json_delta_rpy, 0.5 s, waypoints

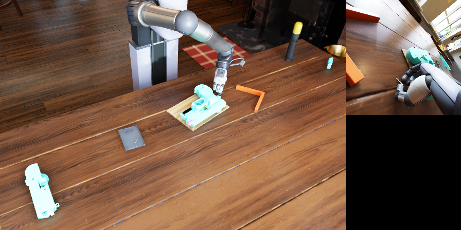R 400 79 -2, 0 0 -100, 66 -76 0, 3, tips 15 28 90, 15 51 91, 6 36 62, -8 34 55. Base. Camera 1275 -695 884, -64 38 -67, 50 86 1

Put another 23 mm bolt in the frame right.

{"arm": {"position": {"x": -0.4, "y": 0.4, "z": -0.6}, "grip": 0.00, "thumb": {"thumb_x": 0.1, "thumb_y": 5.4, "thumb_z": -1.4}, "index": {"index_x": 1.0, "index_y": -5.5, "index_z": -1.8}, "middle": {"middle_x": 0.0, "middle_y": 0.0, "middle_z": -3.0}, "ring": {"ring_x": 0.0, "ring_y": 0.0, "ring_z": -2.0}}, "base": {"forward": 0.1, "left": 0.1, "turn_left": 0.0}}
